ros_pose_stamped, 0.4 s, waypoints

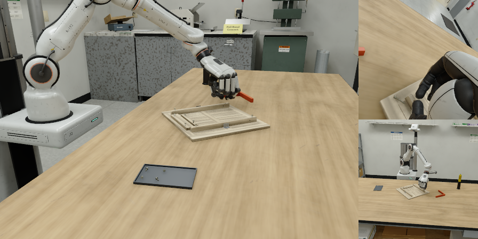R 680 335 802, 5 -2 -100, 94 -33 5, 0, tips 24 53 154, 26 81 157, 9 61 105, -14 57 94, -30 55 85. Base. Camera 858 -901 1167, -28 90 -34, 96 29 -1
pose: {position: {x: 0.6802, y: 0.3347, z: 0.8020}, orientation: {x: 0.816, y: 0.577, z: 0.015, w: 0.023}}
gripper: {position: 0.0000}
thumb: {thumb_x: 0.0242, thumb_y: 0.0533, thumb_z: 0.1543}
index: {index_x: 0.0260, index_y: 0.0806, index_z: 0.1568}
middle: {middle_x: 0.0090, middle_y: 0.0614, middle_z: 0.1050}
ring: {ring_x: -0.0143, ring_y: 0.0569, ring_z: 0.0940}
little: {little_x: -0.0300, little_y: 0.0554, little_z: 0.0850}
base: {forward: 0.0000, left: 0.0000, turn_left: 0.000}

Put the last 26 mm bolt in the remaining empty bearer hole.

pose: {position: {x: 0.6892, y: 0.3628, z: 0.7817}, orientation: {x: 0.816, y: 0.577, z: 0.016, w: 0.024}}
gripper: {position: 0.0003}
thumb: {thumb_x: 0.0241, thumb_y: 0.0533, thumb_z: 0.1543}
index: {index_x: 0.0260, index_y: 0.0808, index_z: 0.1566}
middle: {middle_x: 0.0091, middle_y: 0.0617, middle_z: 0.1044}
ring: {ring_x: -0.0144, ring_y: 0.0568, ring_z: 0.0941}
little: {little_x: -0.0300, little_y: 0.0562, little_z: 0.0843}
base: {forward: 0.0001, left: -0.0001, turn_left: 0.000}
